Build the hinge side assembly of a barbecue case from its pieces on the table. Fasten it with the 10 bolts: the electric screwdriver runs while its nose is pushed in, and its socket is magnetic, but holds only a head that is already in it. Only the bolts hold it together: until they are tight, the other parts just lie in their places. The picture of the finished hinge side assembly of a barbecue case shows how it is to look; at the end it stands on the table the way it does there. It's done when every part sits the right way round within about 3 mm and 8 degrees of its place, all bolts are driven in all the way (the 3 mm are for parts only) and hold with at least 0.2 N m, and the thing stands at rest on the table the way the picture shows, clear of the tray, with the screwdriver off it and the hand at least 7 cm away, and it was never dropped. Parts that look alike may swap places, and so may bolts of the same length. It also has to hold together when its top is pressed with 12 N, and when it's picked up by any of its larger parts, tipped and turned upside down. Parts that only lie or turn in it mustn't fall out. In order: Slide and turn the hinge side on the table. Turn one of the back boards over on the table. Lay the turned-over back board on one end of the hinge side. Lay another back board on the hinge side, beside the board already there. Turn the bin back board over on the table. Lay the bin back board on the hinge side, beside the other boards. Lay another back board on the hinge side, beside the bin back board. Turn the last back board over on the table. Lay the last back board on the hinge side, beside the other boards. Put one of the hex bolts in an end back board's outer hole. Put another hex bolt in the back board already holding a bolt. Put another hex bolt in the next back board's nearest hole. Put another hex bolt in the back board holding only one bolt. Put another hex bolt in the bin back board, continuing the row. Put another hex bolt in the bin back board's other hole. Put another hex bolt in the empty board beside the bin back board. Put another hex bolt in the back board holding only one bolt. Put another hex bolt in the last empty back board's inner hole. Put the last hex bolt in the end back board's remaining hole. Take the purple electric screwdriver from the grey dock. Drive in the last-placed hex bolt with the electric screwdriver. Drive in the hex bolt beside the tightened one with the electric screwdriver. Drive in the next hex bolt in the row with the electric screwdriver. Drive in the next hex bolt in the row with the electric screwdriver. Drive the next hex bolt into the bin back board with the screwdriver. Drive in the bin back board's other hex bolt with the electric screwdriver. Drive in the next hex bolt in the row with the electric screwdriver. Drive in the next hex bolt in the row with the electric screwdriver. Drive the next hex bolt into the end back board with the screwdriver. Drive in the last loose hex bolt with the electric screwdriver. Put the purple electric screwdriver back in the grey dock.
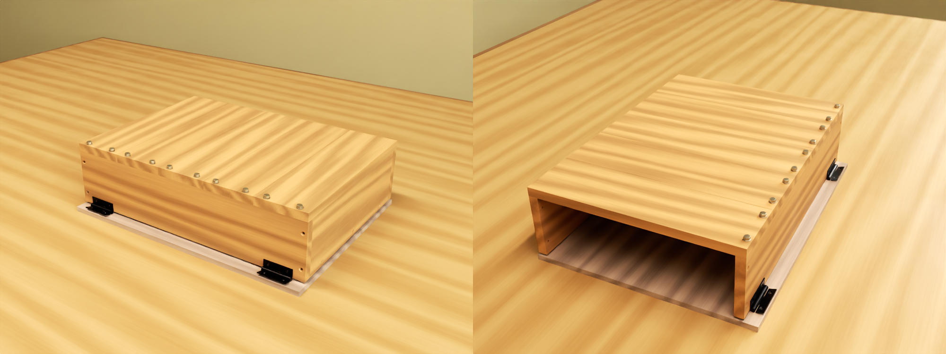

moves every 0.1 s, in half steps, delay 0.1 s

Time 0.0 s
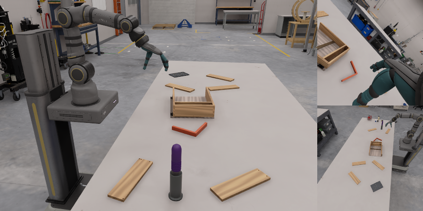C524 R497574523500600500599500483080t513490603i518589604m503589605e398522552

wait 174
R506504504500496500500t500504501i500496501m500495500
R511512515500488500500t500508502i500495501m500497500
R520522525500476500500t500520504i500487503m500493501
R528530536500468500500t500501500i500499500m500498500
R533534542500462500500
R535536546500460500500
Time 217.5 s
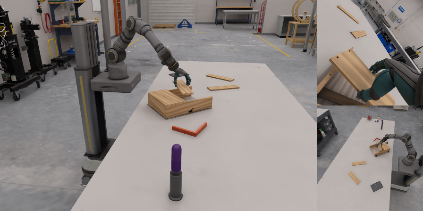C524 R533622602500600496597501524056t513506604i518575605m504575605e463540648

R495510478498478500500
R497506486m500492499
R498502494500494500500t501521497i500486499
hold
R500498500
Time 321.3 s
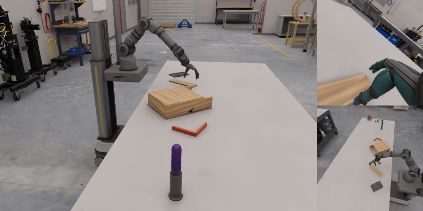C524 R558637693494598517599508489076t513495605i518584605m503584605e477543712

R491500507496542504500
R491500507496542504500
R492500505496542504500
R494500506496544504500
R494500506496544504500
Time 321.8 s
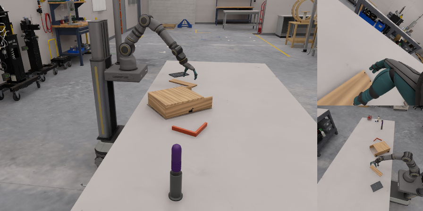C524 R556637694497599517589510456076t513495605i518584605m503584605e478540723

R493500508496544504500
R491500507496544504500
R491500507496544504500
R492500505496544504500
R494500506496544504500
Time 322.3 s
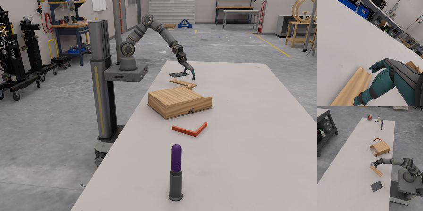C524 R555637696500599515569511428076t513495605i518584605m503584605e481543741

R494500506496544504500
R494500506496544504500
R494500506496544504500
R494500506496544502500e512552561
R493500508496544502500
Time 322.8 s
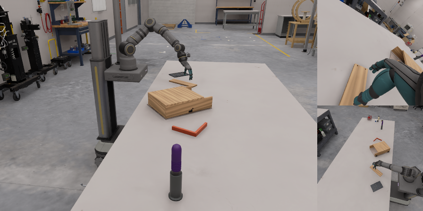C524 R553637697501599512540510409076t513495605i518584605m503584605e484551757

R493500508496544504500
R492500505496544504500
R492500503496544504500
R492500505496542504500
R494500506498542504500
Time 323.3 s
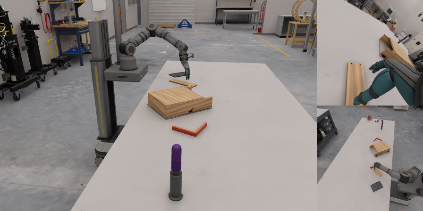C524 R552637698503600508506508400076t513495605i518584605m503584605e487562766

R494500506498542504500
R494500504498544504500
R494500506496544504500
R494500506496544504500
R492500505496542504500
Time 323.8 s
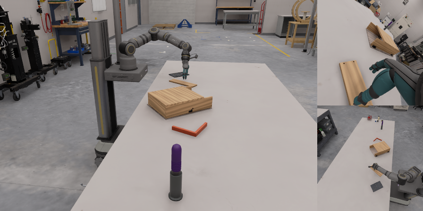C524 R550637699502600504472505404076t513495605i518584605m503584605e490570767

R492500503498542502500
R494500504498540502500
R496500504498536502500
R496500504498530504500
R496500504500524502500
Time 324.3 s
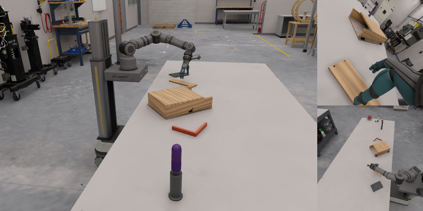C524 R549637700501600501443502418076t513495605i518584605m503584605e494575763

R496500502500518502500
R498500500500510500500
hold
R500500498500502500500
hold
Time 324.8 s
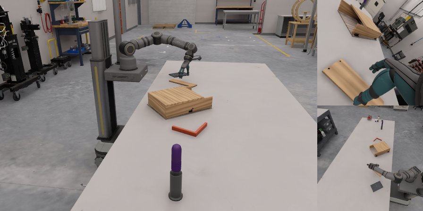C524 R548637701500600500433500426076t513495605i518584605m503584605e496577761

hold
hold
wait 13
R500506498
R500524498500498500500
R500542498e504526502
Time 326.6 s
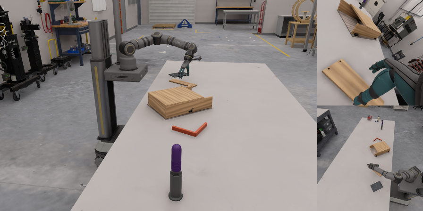C524 R548638701500600500433500426076t513495605i518584605m503584605e496577761

R500552498
R502550498500498500500
R502542500
R500532498
hold
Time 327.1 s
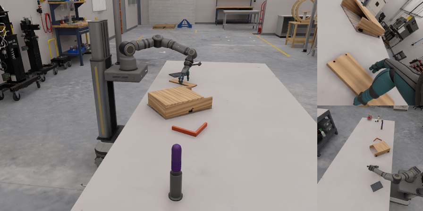C524 R548649701500600500434500425076t513495605i518584605m503584605e497583761

hold
R500500500
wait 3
R500500498
R500502498
R500504498
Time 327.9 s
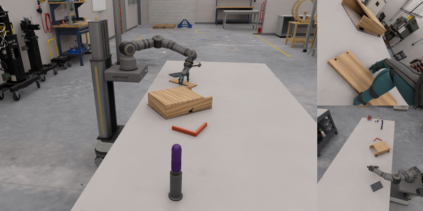C524 R548650701500600500434500425076t513495605i518584605m503584605e497584761

R500506498
R498506498
R498506498
R500500498
hold
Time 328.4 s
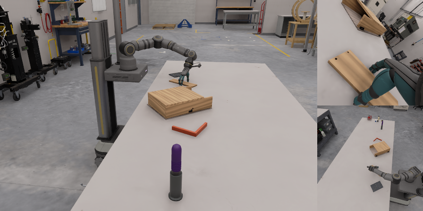C524 R548651700500600500434500425076t513495605i518584605m504583605e497584761

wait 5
Rm500499501
R498500500t500506500i500494500m500493500
R498498502502500498500t500511500i500488500m500488500
Rt500511500i500489500
Rt500503500i500499500m500499500
Rt500511500i500495500m500499500
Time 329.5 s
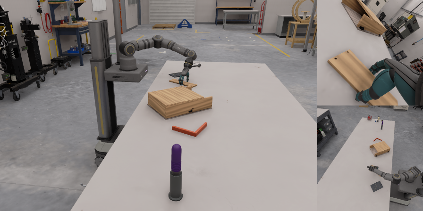C524 R548651701501600501434501425059t513503605i518574605m503575605e497584761

Rt501520499i500489500m500496500
R500500498t501521499i500487500m500493500
Rt501521498i499484499m500490499
hold
R500488498
R500466500t501521497
R500448500i500485499
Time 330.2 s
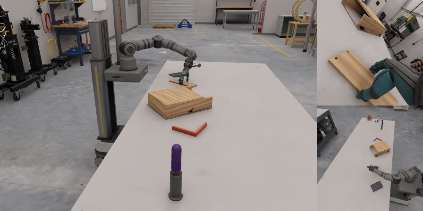C524 R548651701501600501434501425056t513505605i517574605m503574605e497583761

R500444500
R498458498
R498476498
Ri500486499m501492499
Rt500521498
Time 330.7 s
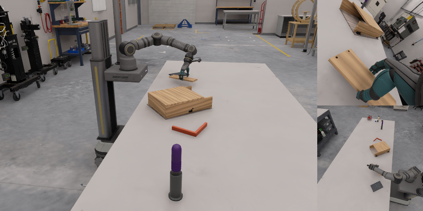C524 R548641701501600501434501425056t513505604i518574605m503574605e496578761

R500498498i500487499m500493499
Rt500520498
hold
hold
Rt501519499i499488500
hold
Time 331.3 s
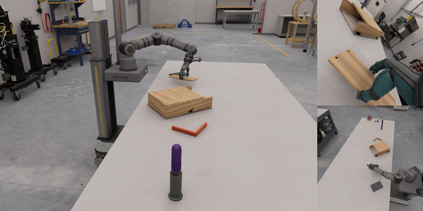C524 R548641701501600501434501425056t512505604i518573605m503574605e496578761

hold
Rt502520498i500487499
Rt502522498i500486499
Rm500492499
hold
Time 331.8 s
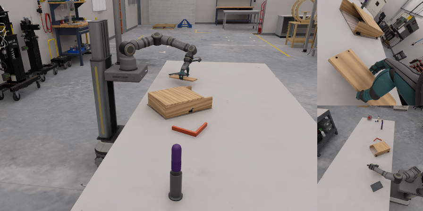C524 R548641701501600501434501425056t513505605i518573605m503574605e496578761

Rt501523498
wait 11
R500498498500498500500
R504496496500490500500
R509494493500480500500m501492499
R511494491500468500500
R513492489500462500500
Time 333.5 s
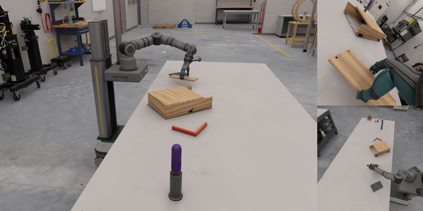C524 R549640700501600501440501420056t513505605i518573605m503574605e496578762

R513490489500458500500
R515488487500458500500
R515490487500458500500
R515490487500458500500
R515490487500458500500e487484511
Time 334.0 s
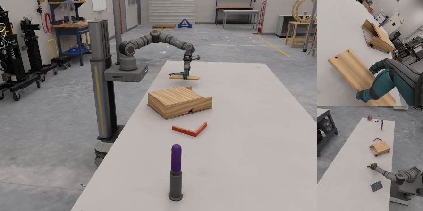C524 R553638698500600501469501405056t513505605i518573605m504574605e493574764

R515490487500458500500
R517490487498456500500
R515490487500456500500
R515488487500458498500
R515488485500458498500
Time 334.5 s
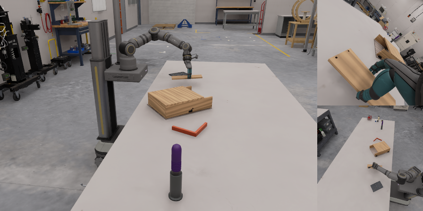C524 R556636695499600501503501400056t513505605i518573605m504574605e491569765

R515490485500458500500
R515490485500458500500
R515490487500458500500
R515488487500456498500
R515490487500456500500
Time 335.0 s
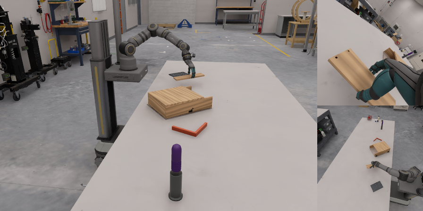C524 R560634693500600501535501406056t513505605i518573605m504574605e489561761

R515490487500458500500t502523498
R515490487500458500500
R515490487502458500500
R515490487502458500500
R515490487500458500500
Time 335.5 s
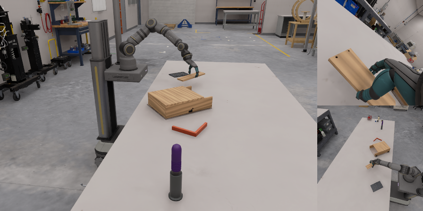C524 R563632690499600501564501423056t514505605i518573605m504574605e487551750

R515488487500458498500
R515488487500456498500
R515488487502456498500
R515488487500456500500
R515488487500458500500
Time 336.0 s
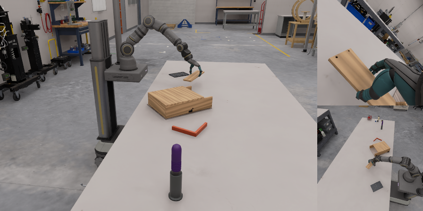C524 R566630688499600500586501449056t514505605i518573605m504574605e484544734

R515488487500458500500
R515488487500458500500
R515488489498456500500
R515490489498456500500t501522498
R515490489498458500500
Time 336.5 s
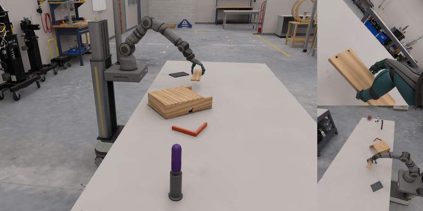C524 R569628685499600498598501481056t514505605i518573605m504574605e481544719

R515490487498458500500
R515490487498458498500
R515488487498458498500
R513490489498460500500
R513492489498462500500
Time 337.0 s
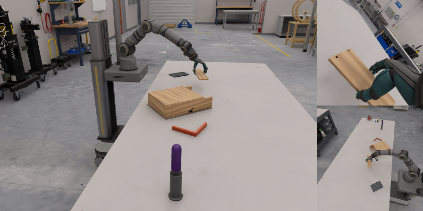C524 R572626682500600496599500514056t514505605i518573605m504574605e481548709

R513492491498466500500
R511492491498470500500
R509492493498478500500
R504496496500486500500
hold
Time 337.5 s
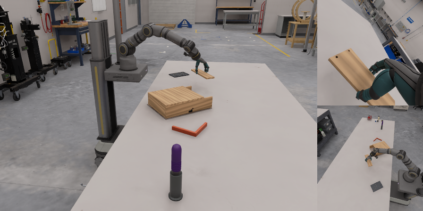C524 R575624680501600495593501537056t514505605i518573605m504574605e484554703

hold
hold
hold
hold
Rt500522498 B500499500
B500492500
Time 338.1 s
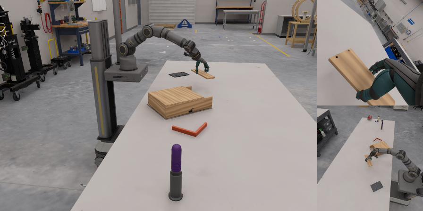C524 R575624680501600495592501538056t514505605i518573605m504574605e484555703

B499480500
B498467500
B498455500
Rm499492499 B497446500
B497439500
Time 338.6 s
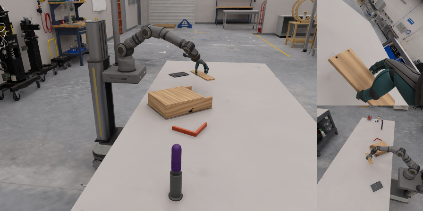C524 R572624669501600495592501538056t513505605i518573605m504574605e481555691

Rt501522498 B497435500
B497433500
B497433500
B497437500
B497444500
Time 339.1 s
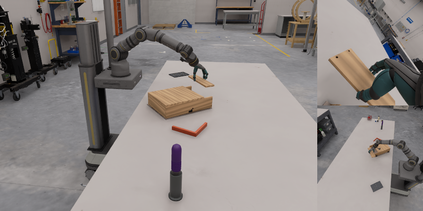C524 R565624636501600495592501538056t513505605i518573605m503574605e474555658

B497452500
Rm501492499 B498462500
B499475500
B500488500
hold
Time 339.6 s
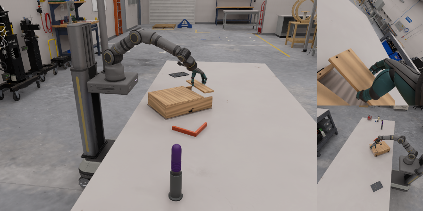C524 R559624613501600496592501538056t513505605i518573605m504574605e469555636

hold
hold
hold
hold
hold
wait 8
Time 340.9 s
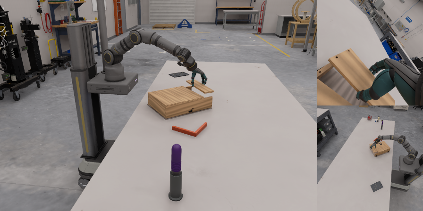C524 R560624613501600495592501538056t513505605i518573605m504574605e469555635

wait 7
R500508500
R502522500498500498500
R500532500
R498532498
R498522498500498498500
Rt502522498
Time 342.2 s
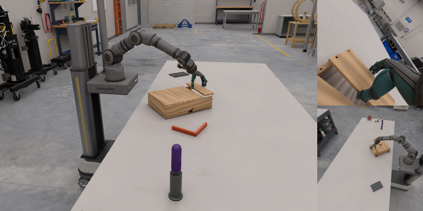C524 R560629613502600494592500538056t513505605i518573605m504574605e469556634

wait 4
Rt501523498
hold
hold
hold
Rt500522498
hold
hold
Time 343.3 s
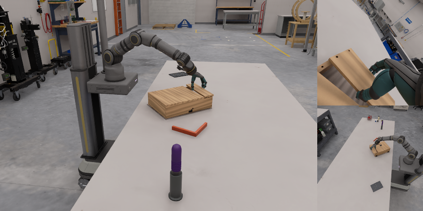C524 R560630613503600495592500539056t514505605i518573605m504574605e469557634

hold
hold
R498498500502500500500
R494496498504498502500
R494498498506498502500
R494500500
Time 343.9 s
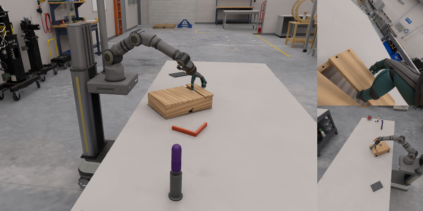C524 R559630612502600496592500539056t513505605i518573605m504574605e469557633

R496504500
R496504500
hold
R500502498
R502500498
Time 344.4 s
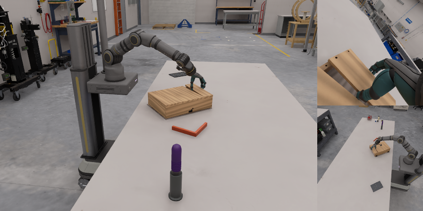C524 R558631612502600498592499540056t513505605i518573605m504574605e469558633

R502500496
hold
R502498496
Rm499492499
R500498498
